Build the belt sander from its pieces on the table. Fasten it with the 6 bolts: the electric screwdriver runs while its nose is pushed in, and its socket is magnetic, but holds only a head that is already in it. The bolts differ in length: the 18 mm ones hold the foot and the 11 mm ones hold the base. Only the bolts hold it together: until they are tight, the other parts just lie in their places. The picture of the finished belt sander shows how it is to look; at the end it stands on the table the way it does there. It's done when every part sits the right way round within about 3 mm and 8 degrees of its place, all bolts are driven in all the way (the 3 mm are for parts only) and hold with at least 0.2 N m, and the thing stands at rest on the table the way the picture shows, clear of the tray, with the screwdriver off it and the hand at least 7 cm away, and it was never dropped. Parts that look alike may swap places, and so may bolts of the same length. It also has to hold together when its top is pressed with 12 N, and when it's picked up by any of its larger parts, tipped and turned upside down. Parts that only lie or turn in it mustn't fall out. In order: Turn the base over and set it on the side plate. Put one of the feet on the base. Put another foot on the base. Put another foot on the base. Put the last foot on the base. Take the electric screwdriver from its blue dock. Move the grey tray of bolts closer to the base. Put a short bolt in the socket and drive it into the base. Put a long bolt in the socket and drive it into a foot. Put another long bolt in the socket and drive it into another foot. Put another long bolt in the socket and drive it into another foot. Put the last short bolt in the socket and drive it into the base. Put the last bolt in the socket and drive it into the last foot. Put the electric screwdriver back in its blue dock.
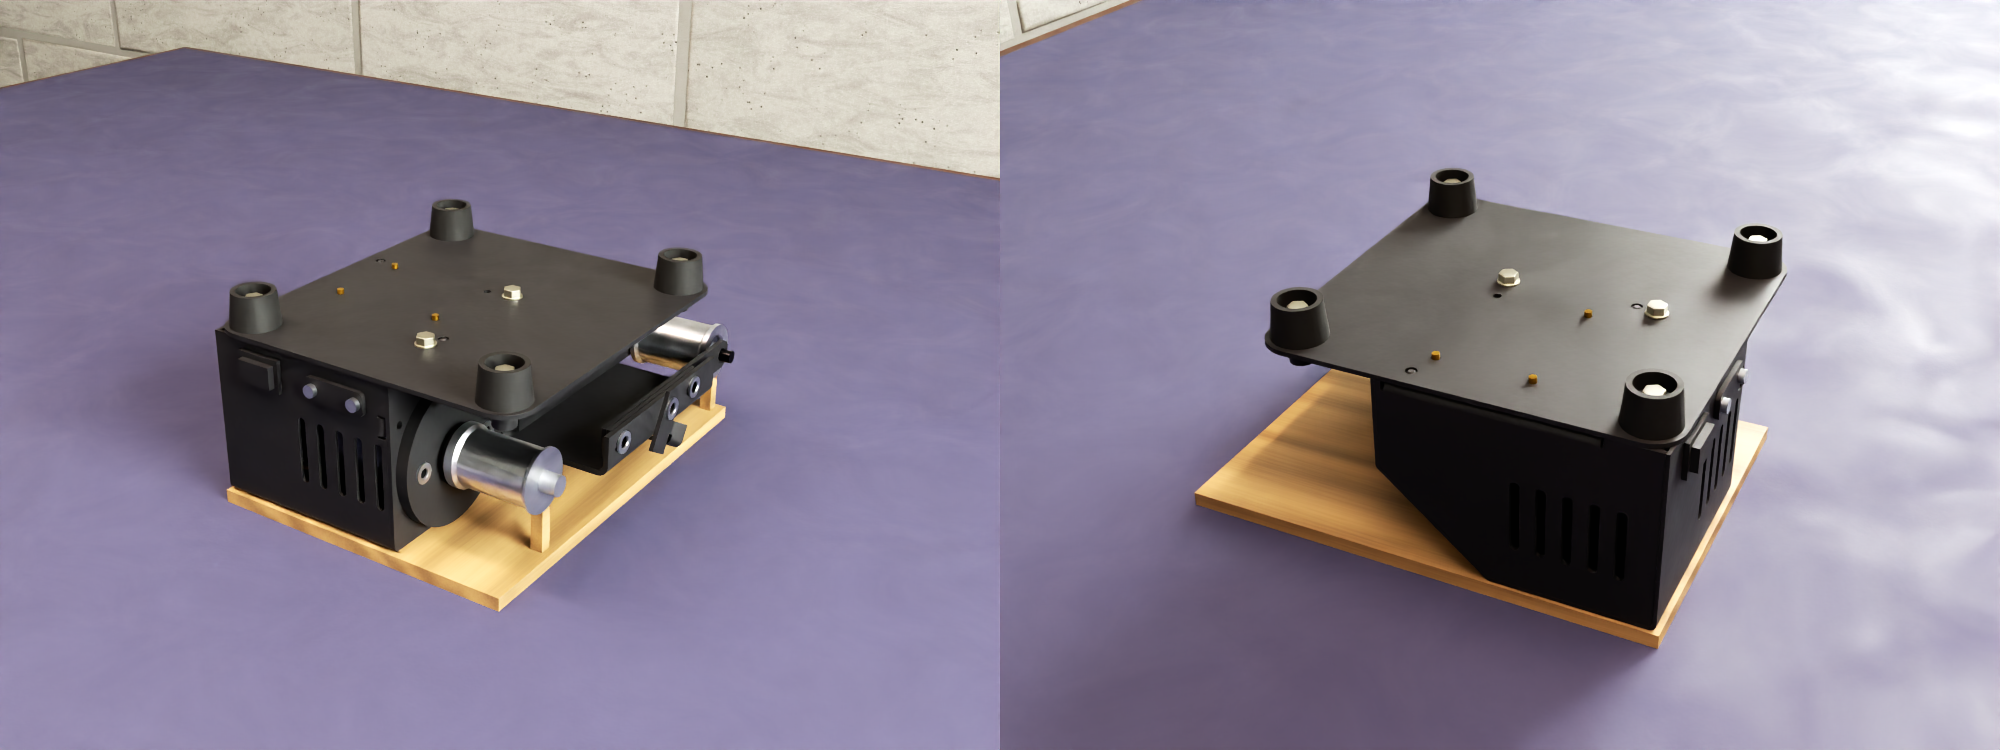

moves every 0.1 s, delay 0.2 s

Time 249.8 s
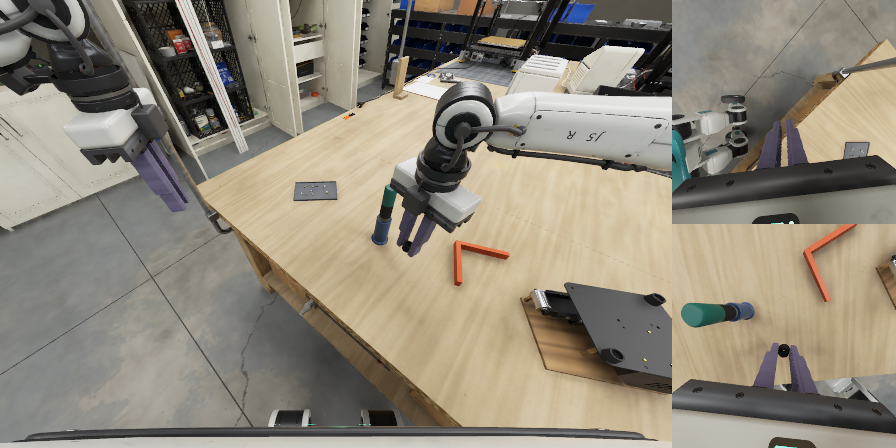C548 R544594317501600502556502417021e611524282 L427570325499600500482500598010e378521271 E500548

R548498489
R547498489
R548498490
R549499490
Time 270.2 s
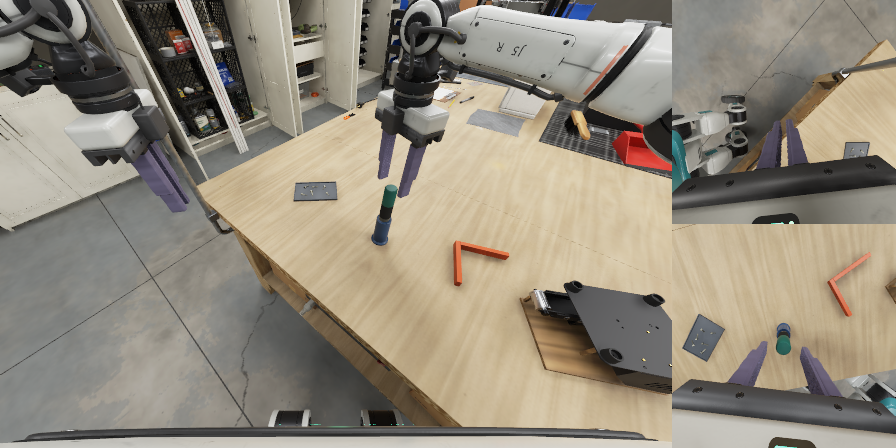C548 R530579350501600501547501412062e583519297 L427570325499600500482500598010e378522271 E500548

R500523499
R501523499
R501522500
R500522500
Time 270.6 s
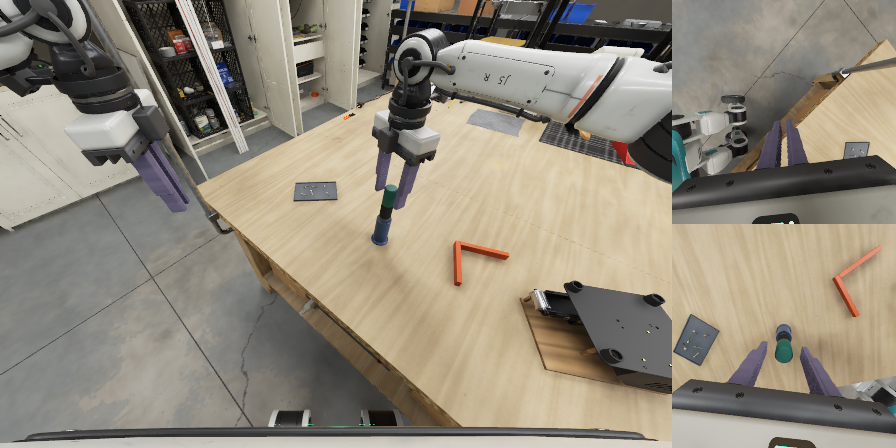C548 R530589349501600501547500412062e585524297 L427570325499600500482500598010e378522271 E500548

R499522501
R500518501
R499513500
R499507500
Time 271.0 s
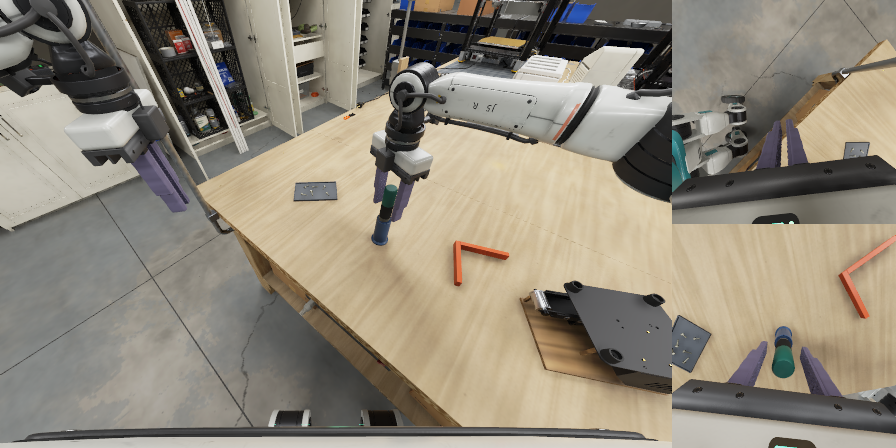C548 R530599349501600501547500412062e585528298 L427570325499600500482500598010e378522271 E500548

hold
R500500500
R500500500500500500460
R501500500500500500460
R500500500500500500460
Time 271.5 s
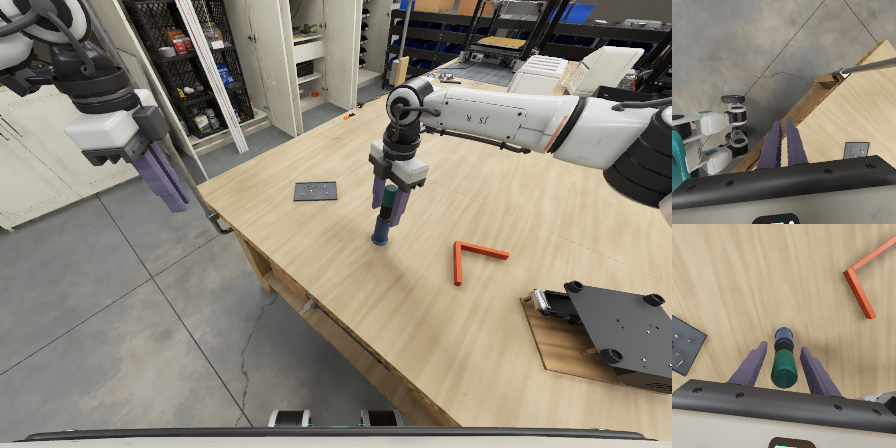C548 R530601349501600501547501412062e584529298 L427570325499600500482500598010e378522271 E500548

R500500500500500500460
R500500499500500500470
hold
hold
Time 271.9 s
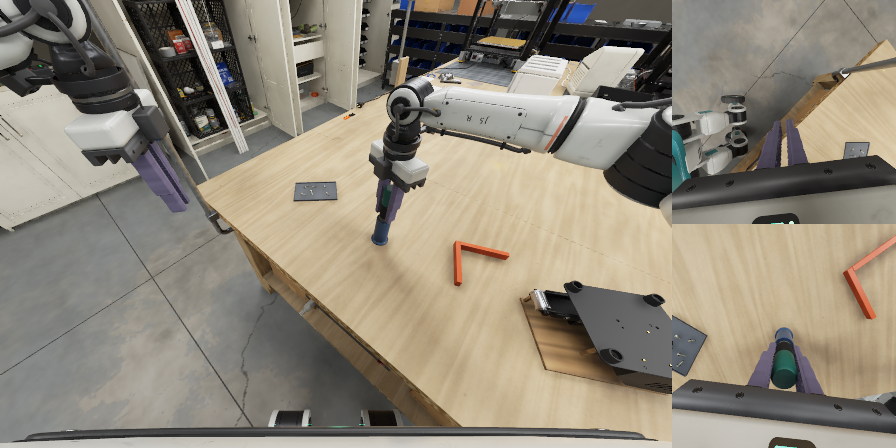C548 R530601350501600502547501412030e585529298 L427571325499600500482500598010e378522271 E500548

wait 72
R500499499
R500493500
R500483499
R500471500e499483498
R500463499
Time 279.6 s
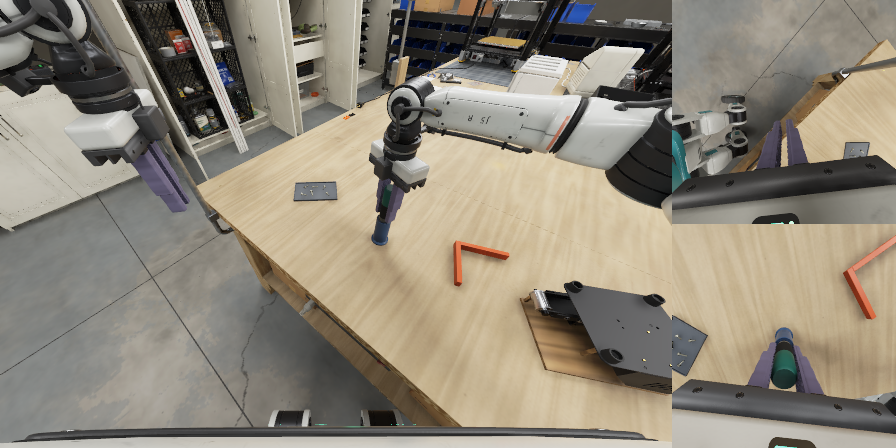C548 R530598349501600501547501412030e585527298 L427570325499600500482500598010e378522271 E500548

R500460500
R500461501
R504463499
R509465496500501500500
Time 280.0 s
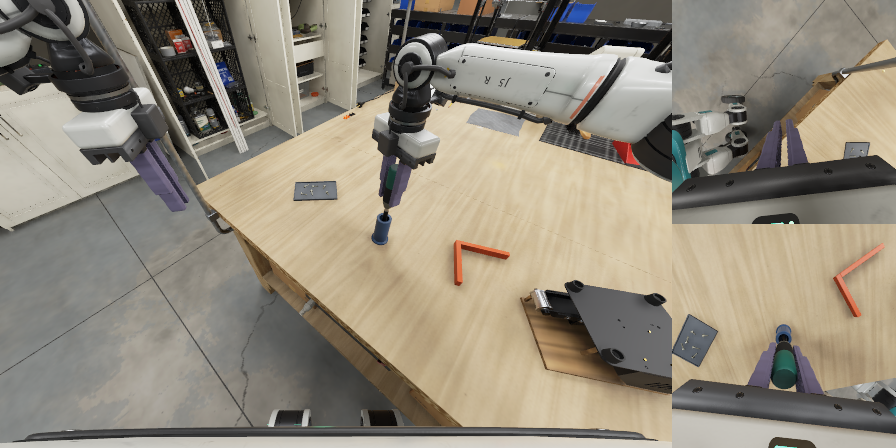C548 R530584349501600502547501412030e584519297 L427570325499600500482500598010e378522271 E500548

R520471489500503500500
R531477482500503500500
R538479479500504500500
R541479478499504500500
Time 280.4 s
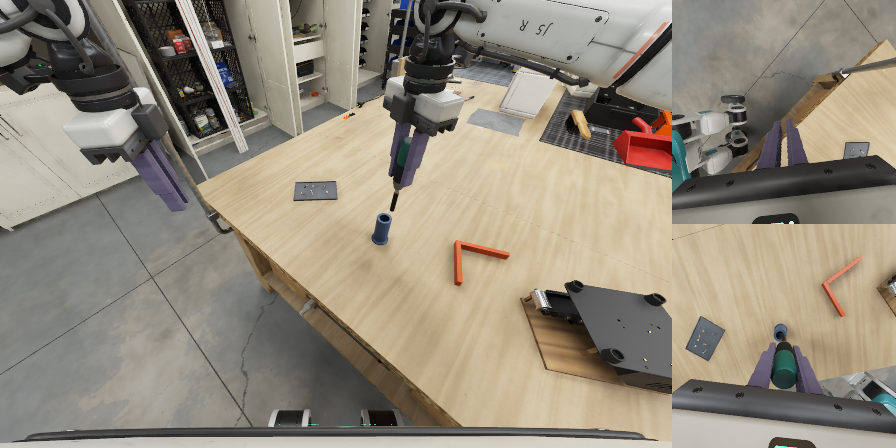C548 R536570346501600502545501411030e592513292 L427570325499600500482500598010e378522271 E500548

R540479478499504500500
R538479478499504500500
R538478478499505500500
R539479478499505499500
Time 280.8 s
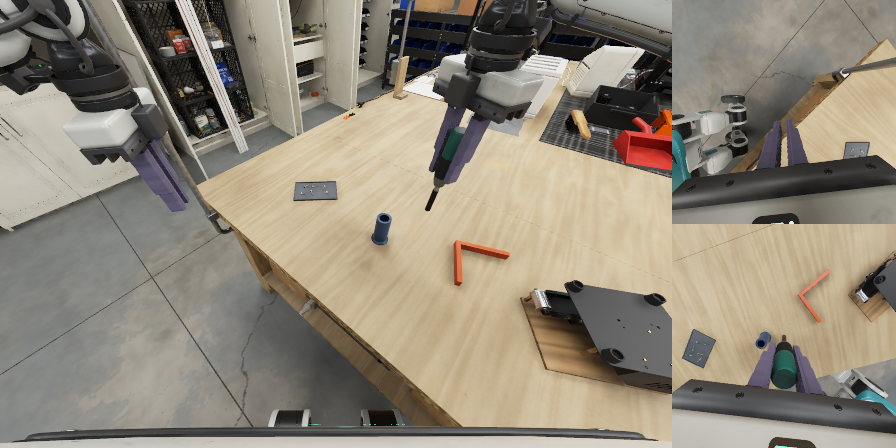C548 R556560335501600502539502408030e606511282 L427570325499600500482500598010e378522271 E500548

R534482481499503499500e521493476
R525486485500502500500e515490479
R514491492500502500500
hold
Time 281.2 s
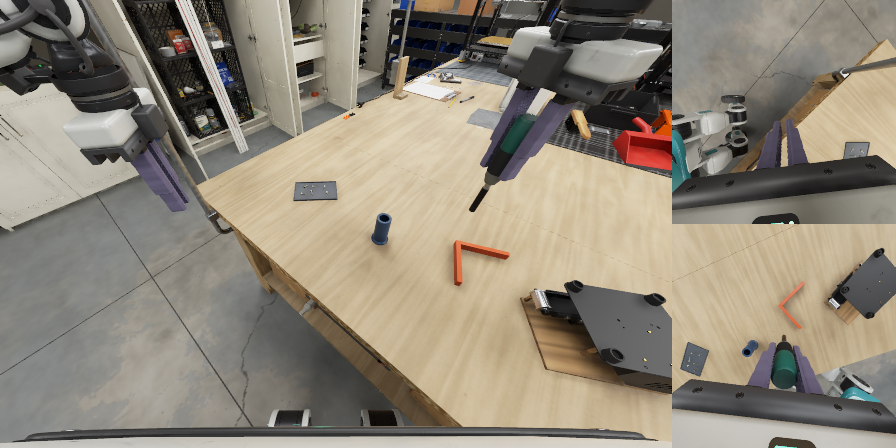C548 R569553328501600502534501406030e616509272 L427570325499600500482500598010e378522271 E500548

hold
hold
hold
hold
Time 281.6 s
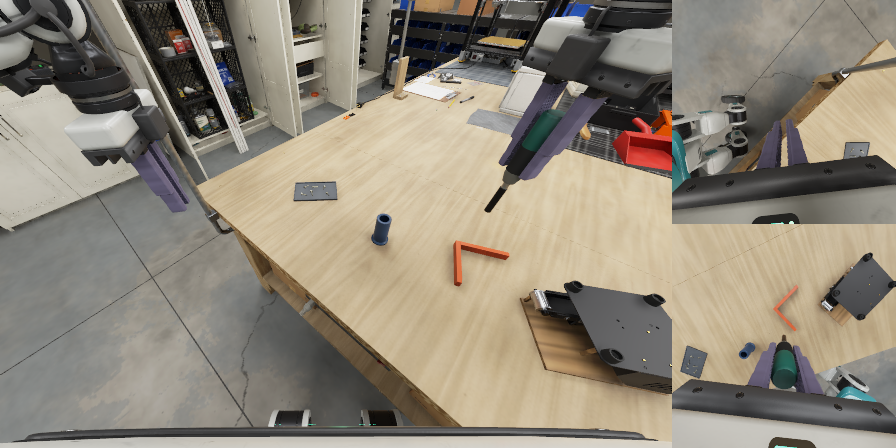C548 R571552327501600501532501405030e616509271 L427570325499600500482500598010e378522271 E500548

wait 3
B500500499
R502499498 L502500501 B500500492
R508499494500502500500 L508500505500502500500 B500500480
R516499490500504500500 L516500509500504500500 B500500466
R521500487500505500500 L522499512500505500500 B500500453
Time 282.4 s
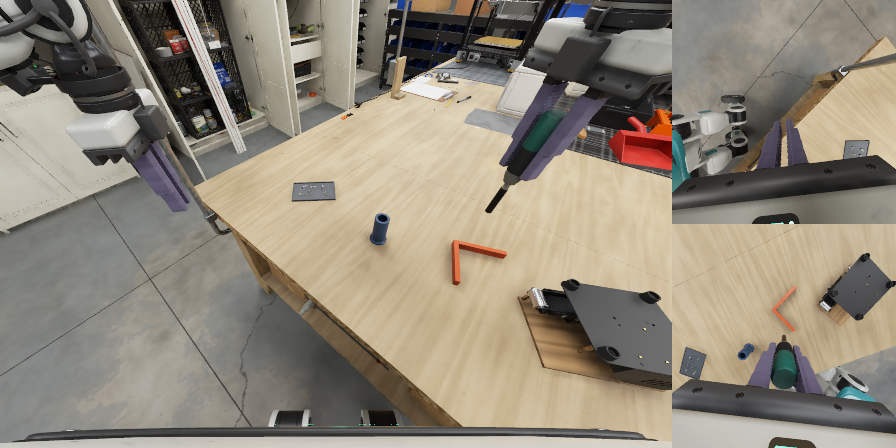C548 R574552325502600501531501405030e617509271 L429571327499600500484500599010e379522270 E500548

R521500485500505500500 L523500512500505500500 B500500443
R519499485500505500500 L521500510500505500500 B500500436
R515498488499504500500 L517500508501505500500 B500500430
R511498491499503500500 L513499507501503500500 B500500427
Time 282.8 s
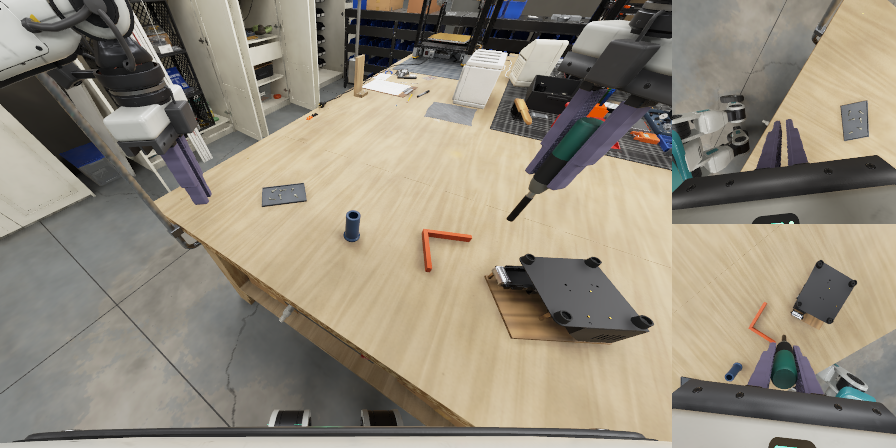C548 R582552320501600502524501403030e623512262 L437571331499600499491501600010e386521279 E500548

R507499493500502500500 L509500505500502500500 B500500427
B500500430
R499499501 L498500499501500500500 B500500435
R495499504500499500500 L493500497501499500500 B500500442
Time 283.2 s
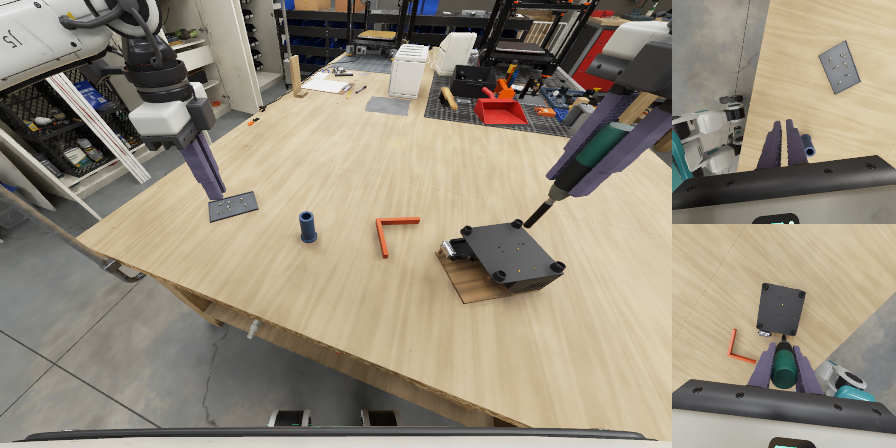C548 R585552317501600501521501402030e624513263 L441571333499600499494501600010e388520279 E500548

R490499507500498499500 L489500495500497500500 B500500452
R486499511500496499500 L485499492500496500500 B500500464
R482499514500495500500e488491514 L480500490500495500500 B500500477
R479499515500495500500 L477500488500495500500 B500500490
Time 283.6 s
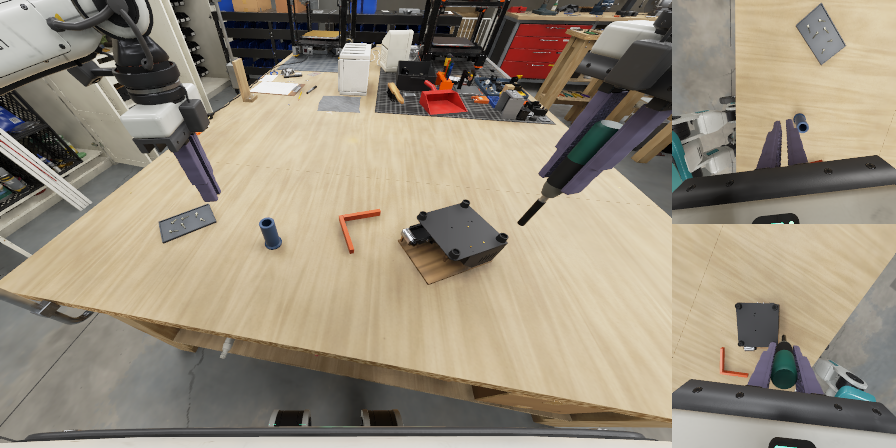C548 R580552321501600501525501403030e622512264 L436570330498600500490500599010e385521278 E500548

R479499514500495500500 L478500487500495500500
R482499511500495500500 L482500489500495499500
R489499507 L489500493
R496499503501499500500 L495500497500499500500
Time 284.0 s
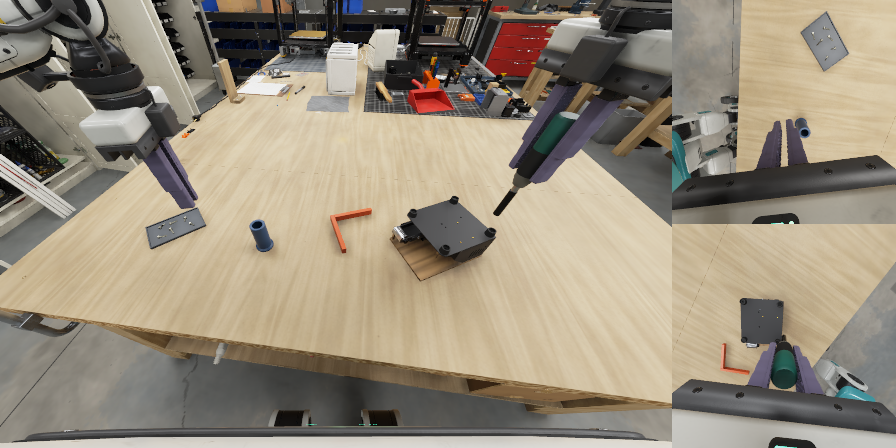C548 R573551326501600501532500405030e617509270 L428570326499600500483500599010e379522272 E500548

hold
R500499500
R499500500 L499500499
hold
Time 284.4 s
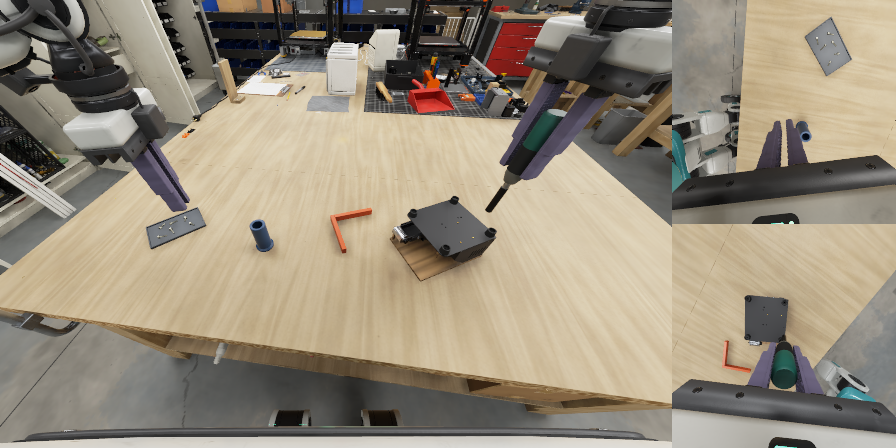C548 R572551327501600502532501405030e616508270 L427570325499600500482500598010e378522271 E500548

L500500500
L500500500
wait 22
L499500500500500500540
L493505505500498500540
L485511510500496500540
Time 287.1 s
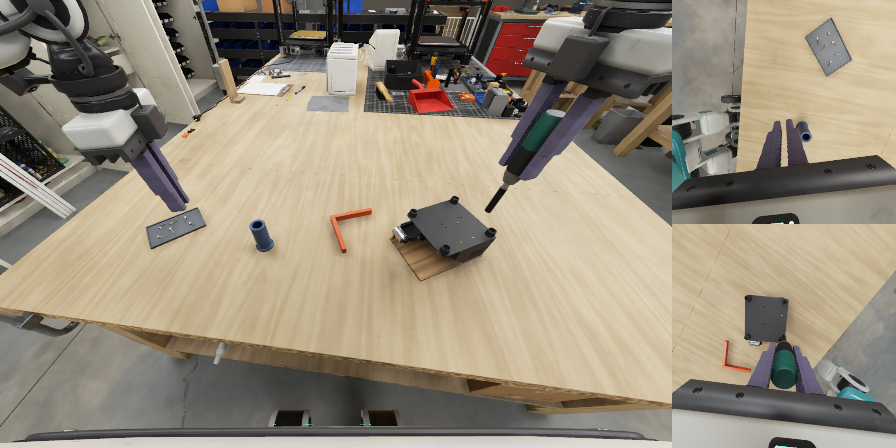C548 R571552327501600502532501405030e616508271 L427570325499600500482500598010e378522271 E500548

L476517517500493500540
L470520523500491500540
L468523524500491500540
L467523524500491501540
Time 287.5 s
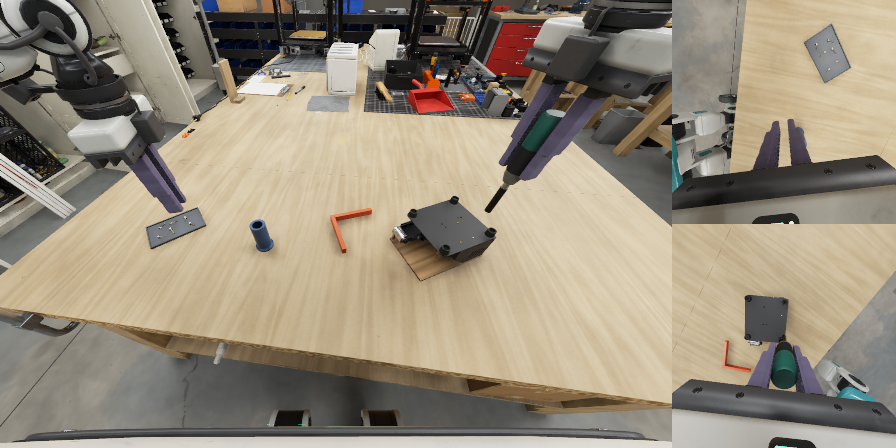C548 R571552327501600502532501405030e616508271 L417577332499600499472500596048e377525270 E500548

L467523524501491501540
L467523524501491501528
L467523525501491501500
L468523526501491501500
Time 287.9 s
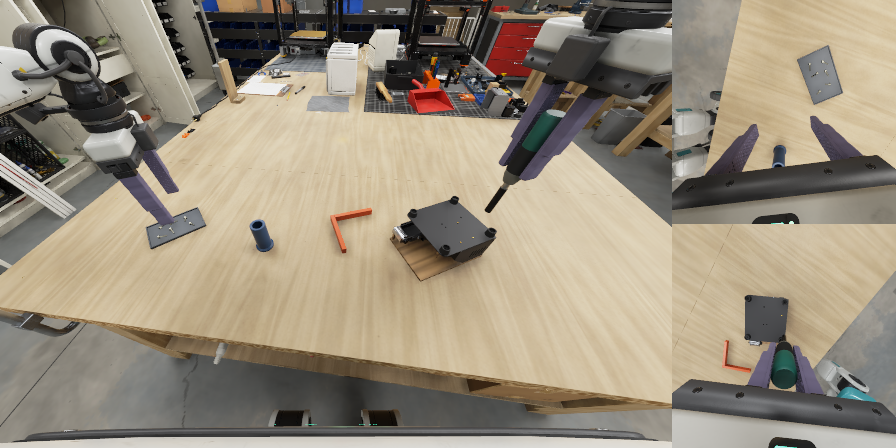C548 R571552327501600502532501405030e616508271 L404586341499600499461501592114e378529272 E500548

L467524526501491500500
L467526526501491500500
L472527523500492501500
L478526518501494501500
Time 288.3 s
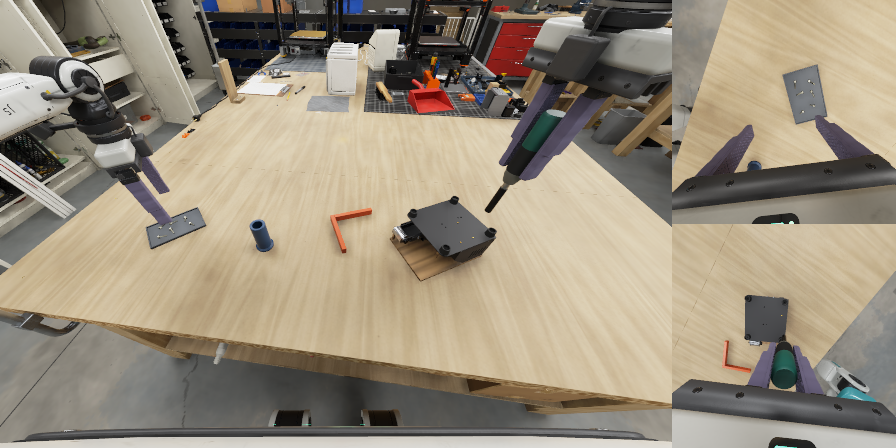C548 R571552327501600502532501405030e616508271 L390597352499600499448501586114e384533279 E500548

L486526512501496501500
L493526506501498501500
L498523503501499501500
L499518502
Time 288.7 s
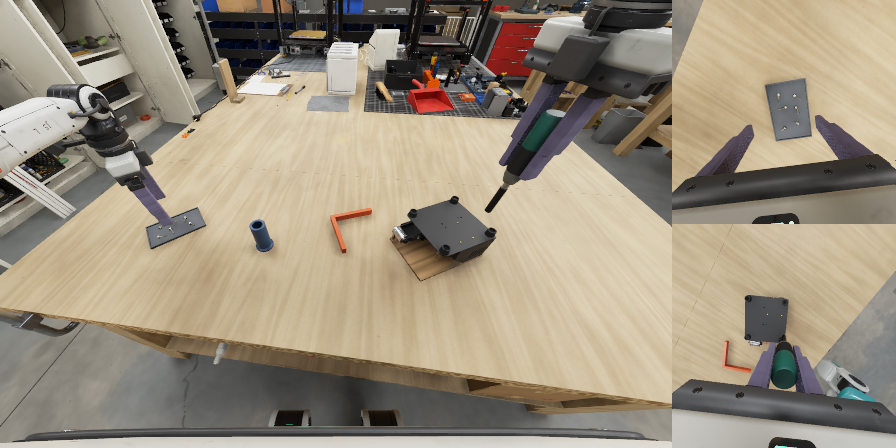C548 R571552327501600502532501405030e616508271 L381608359499600498442501581114e391538285 E500548

L500510501
hold
L500500500
hold
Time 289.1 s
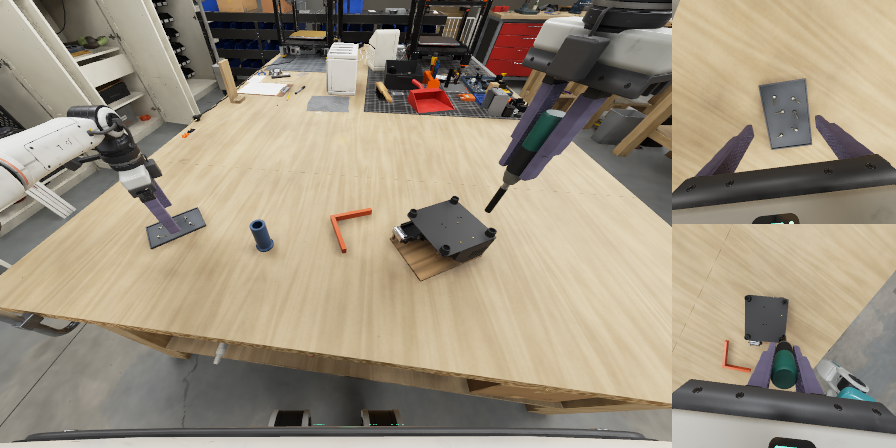C548 R571552327501600502532501405030e616508270 L381615359499600499441500581114e392541286 E500548

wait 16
L499503500
L498507500
L497512500
L496515501
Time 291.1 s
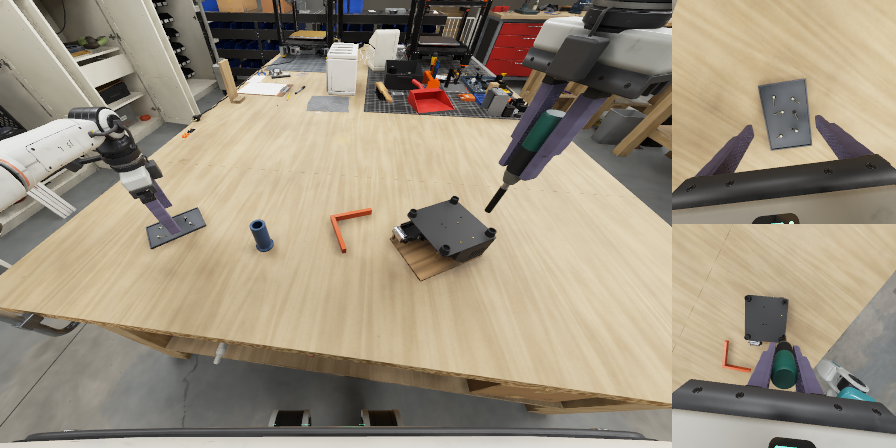C548 R571552327501600502532501405030e616508271 L381616359498600499441500581114e392541286 E500548

L496516502
L498514501
L499511500
L500508499
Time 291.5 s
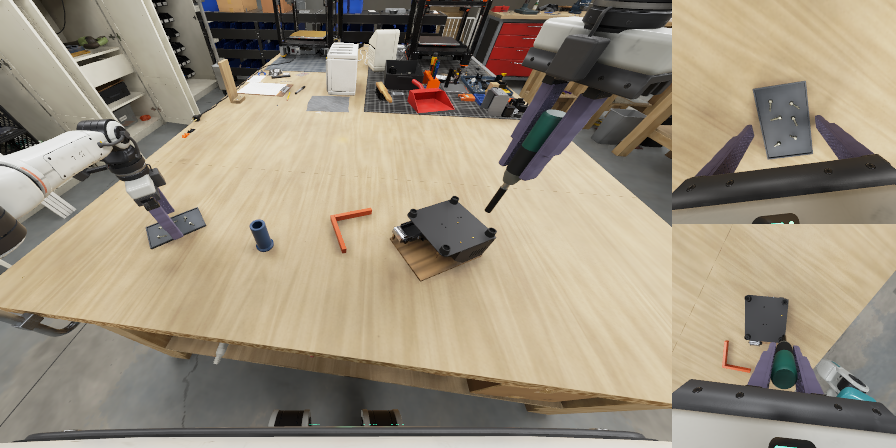C548 R571552327501600502532501405030e616508270 L379623360499600499441500581114e395545287 E500548

L500505499
hold
hold
hold
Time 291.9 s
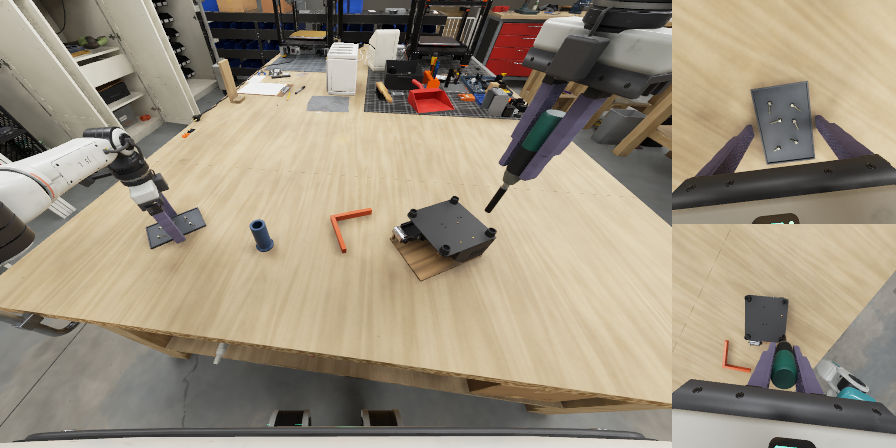C548 R571552327501600502532501405030e616508271 L379625359498600499441500581114e395546287 E500548

L499500500500500500460
L499500500500500500460
L500500500500500500460
hold
hold
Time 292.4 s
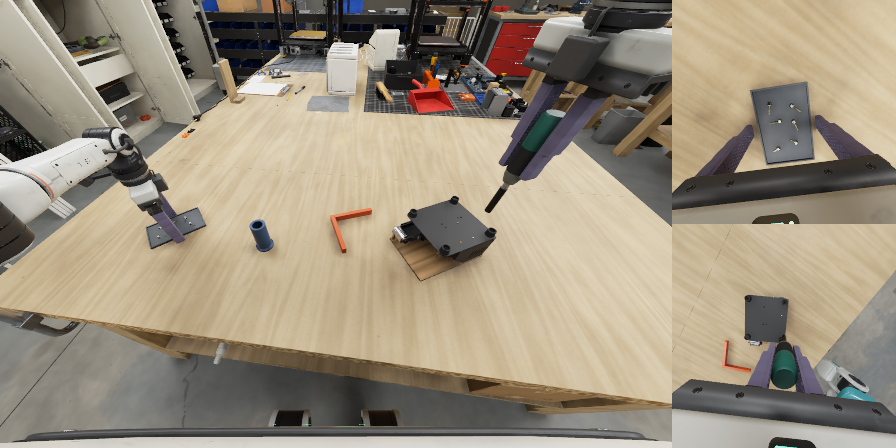C548 R571552327501600502532501405030e616508271 L379625359498600499441500581114e395546287 E500548

L501500500500500500460
L501500499500500500490
L501500499500500500490
L501500499500500500490
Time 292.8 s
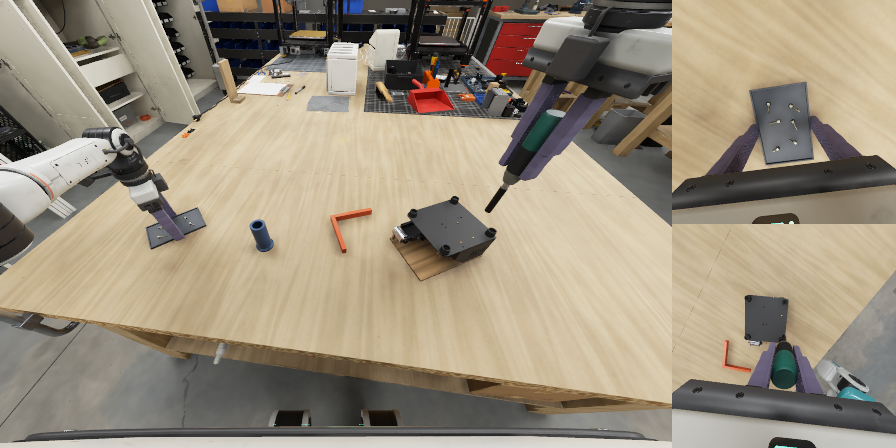C548 R571552327501600502532501405030e616508270 L379625359498600499441499581096e395546287 E500548

hold
hold
hold
hold
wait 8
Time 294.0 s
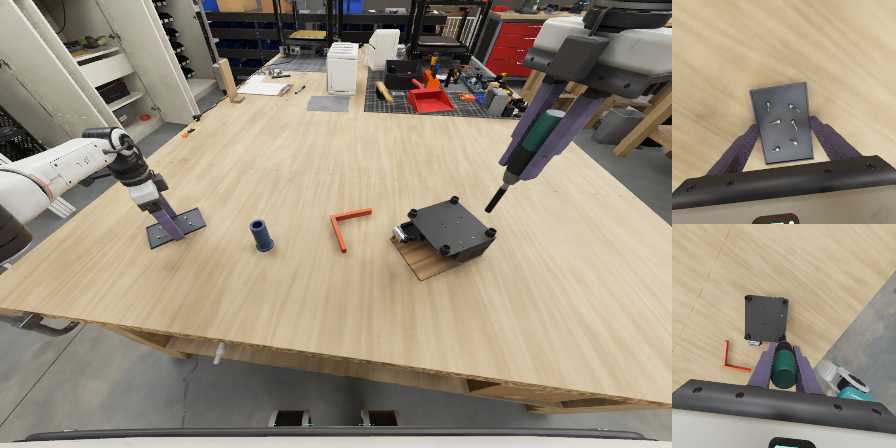C548 R571552327501600502532501405030e616508270 L379625359498600500441499581096e395546287 E500548

hold
hold
hold
hold
hold
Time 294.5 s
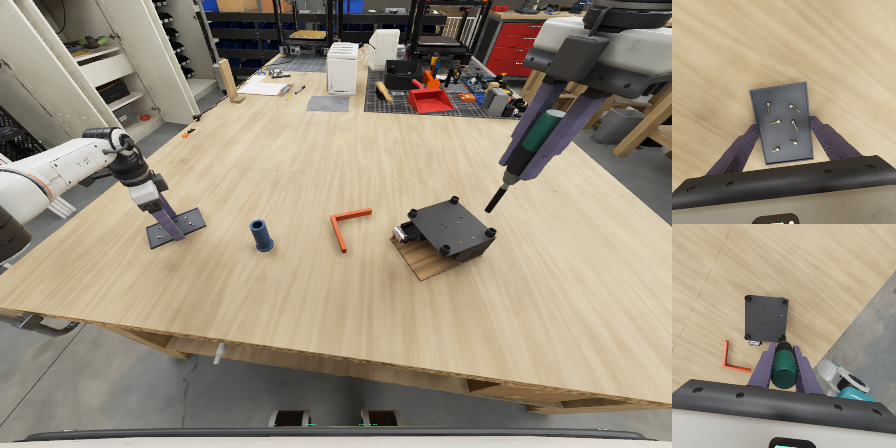C548 R571552327501600502532501405030e616508270 L379625359498600500441499581096e395546287 E500548

hold
hold
hold
hold
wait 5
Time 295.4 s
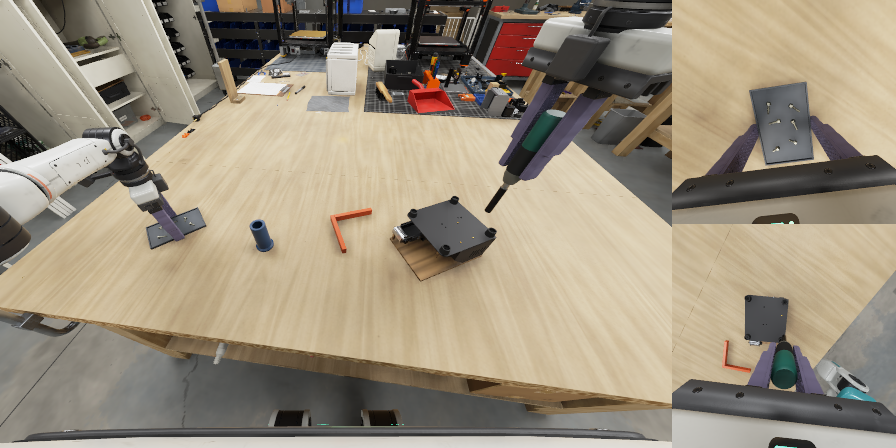C548 R571552327501600502532501405030e616508271 L379625359498600500441499581096e395546287 E500548

hold
hold
hold
hold
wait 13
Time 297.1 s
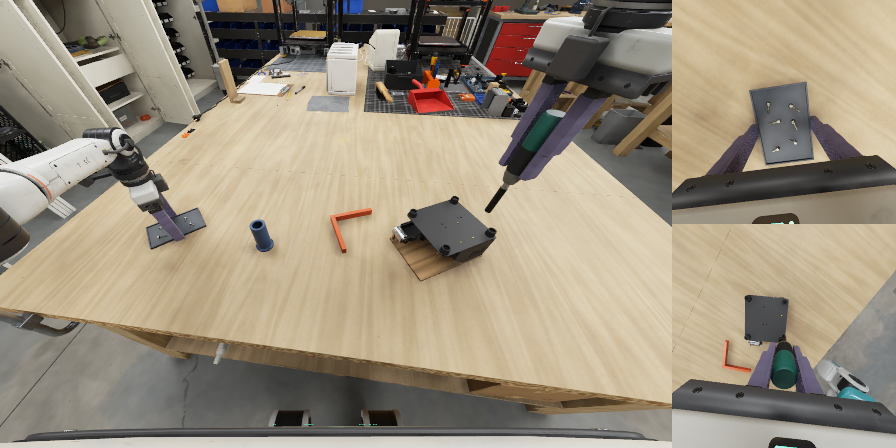C548 R571552327501600502532501405030e616508271 L379625359498600500441499581096e395546287 E500548

hold
hold
hold
hold
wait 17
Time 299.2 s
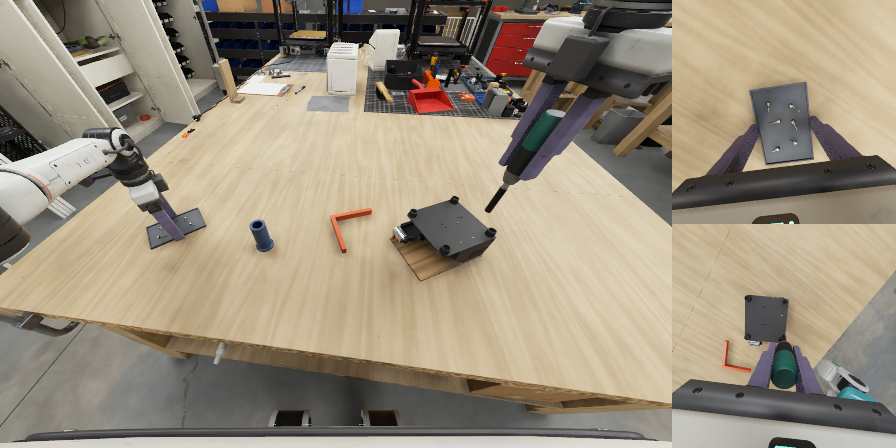C548 R571552327501600502532501405030e616508271 L379625359498600500441499581096e395546287 E500548

hold
hold
hold
hold
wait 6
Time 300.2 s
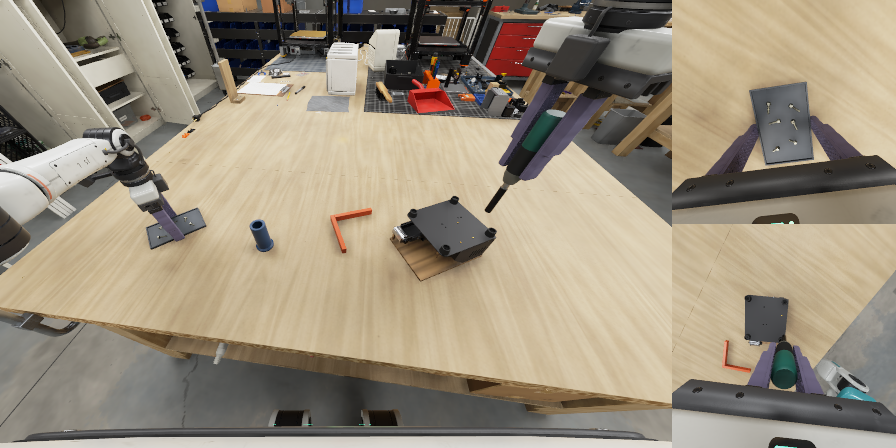C548 R571552327501600502532501405030e616508271 L379625359498600500441499581096e395546287 E500548

hold
hold
hold
hold
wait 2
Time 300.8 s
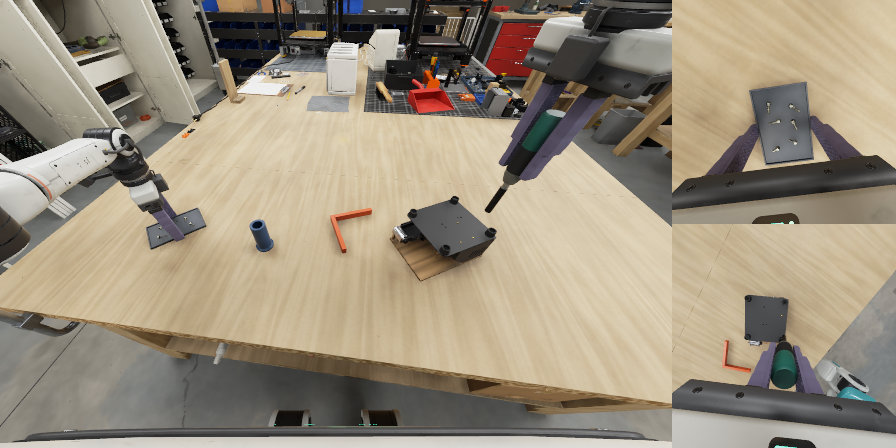C548 R571552327501600502532501405030e616508271 L379625359498600500441499581096e395546287 E500548

hold
hold
hold
hold
hold
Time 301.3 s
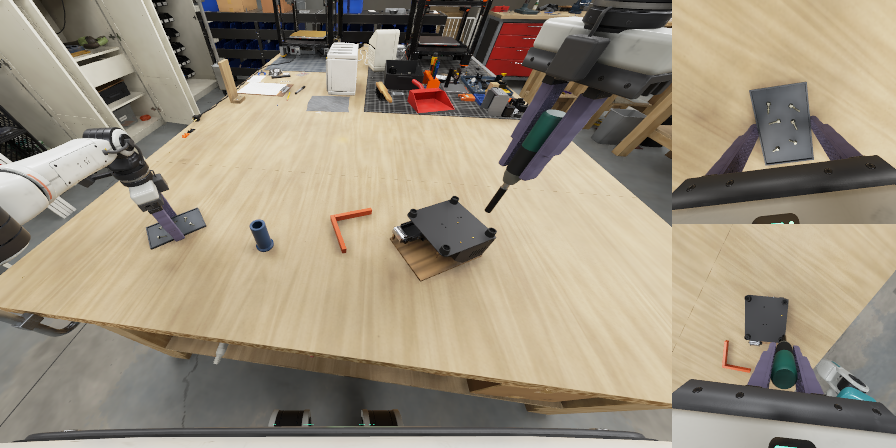C548 R571552327501600502532501405030e616508271 L379625359498600500441499581096e395546287 E500548

hold
hold
hold
hold
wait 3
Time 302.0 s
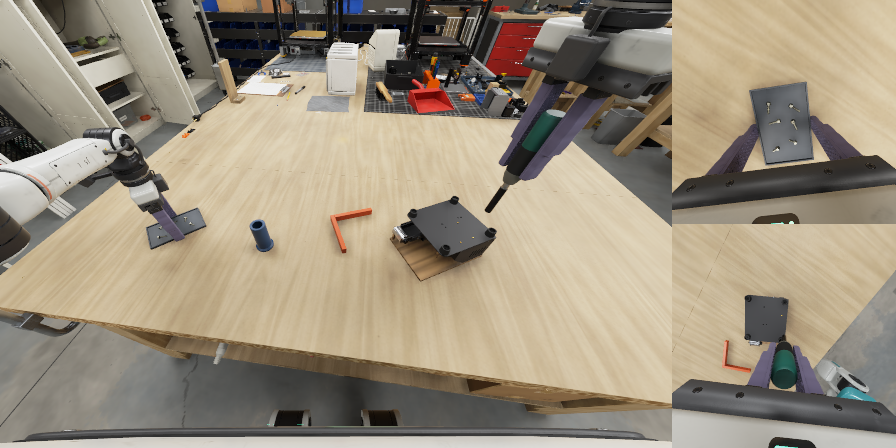C548 R571552327501600502532501405030e616508271 L379625359498600500441499581096e395546287 E500548

hold
hold
hold
hold
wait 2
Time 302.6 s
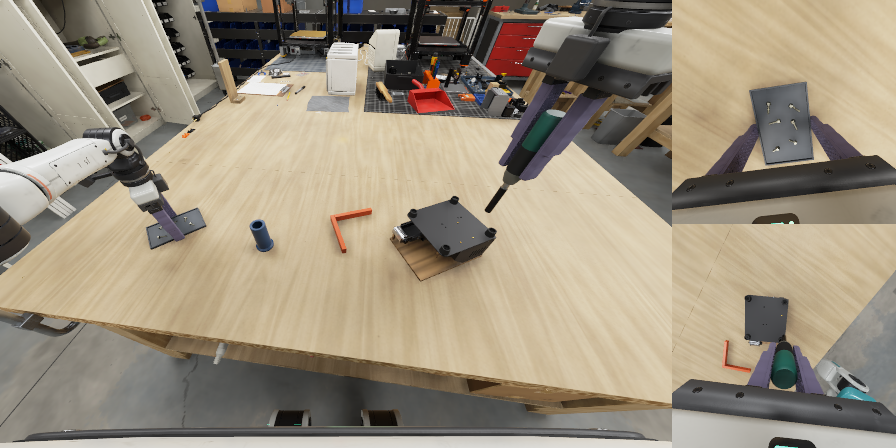C548 R571552327501600502532501405030e616508271 L379625359498600500441499581096e395546287 E500548

hold
hold
hold
hold
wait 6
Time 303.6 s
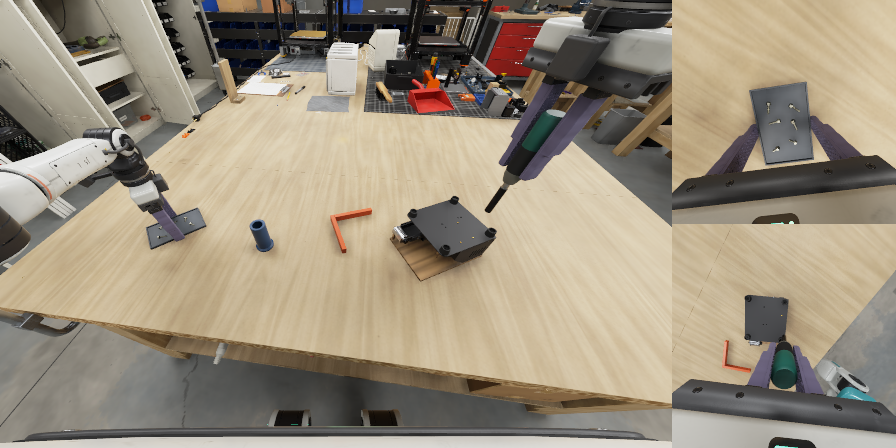C548 R571552327501600502532501405030e616508271 L379625359498600500441499581096e395546287 E500548

hold
hold
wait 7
R499499499 L500499500
R493499492500495500500 L500494500
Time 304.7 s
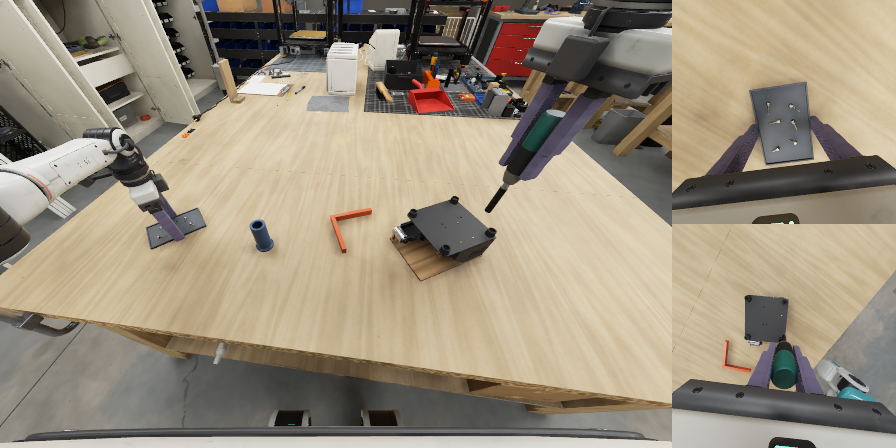C548 R571552327501600502532501405030e616508271 L379625359498600500441499581096e395546287 E500548

R485500484500489500500 L500488500
R476501474500483500500 L500479500
R470502466500478501500 L501469500500501500500
R472508469500479501500 L502468499500503500500
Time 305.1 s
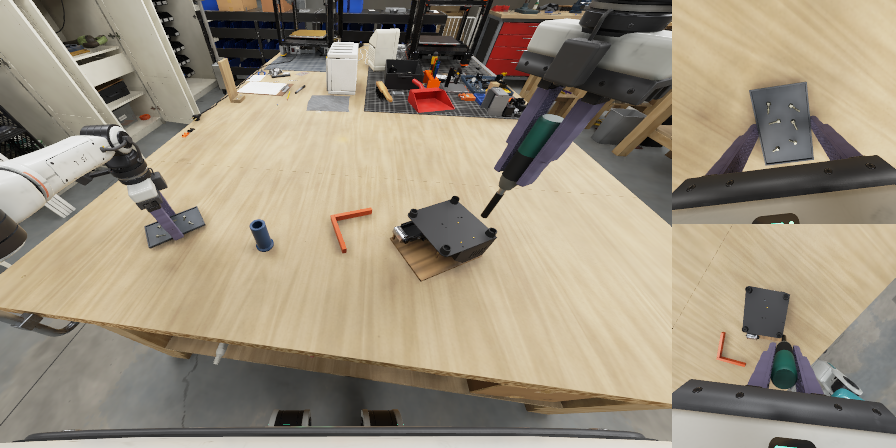C548 R565552320502600502547501412030e617508270 L379622359498600499441500581096e394544286 E500548

R479514477499484501500 L505471498501506499500
R489519487499491501500 L510475496500512499500
R496520495 L516475493500517500500
R500513498 L521475491500521500500
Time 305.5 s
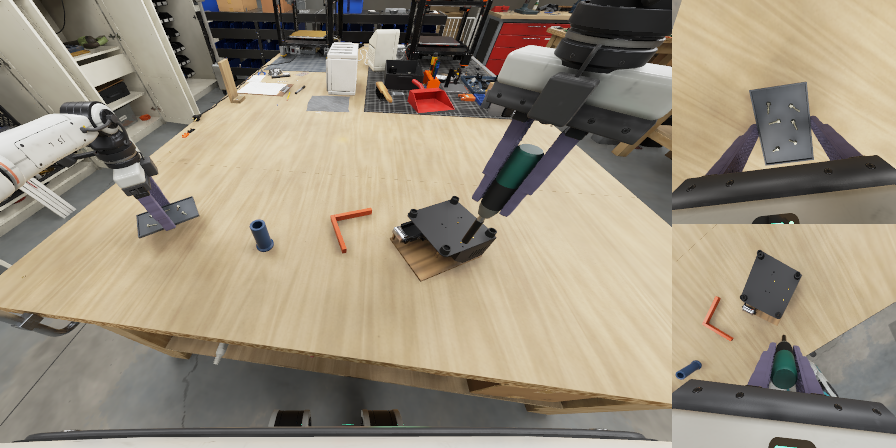C548 R556558310501600502567501425030e618510270 L381611358499600499450500587096e390539284 E500548

R501504499 L522476489500525500500
L523479488500526499500
L522481489500525499500e492490492
L523483489500525500500
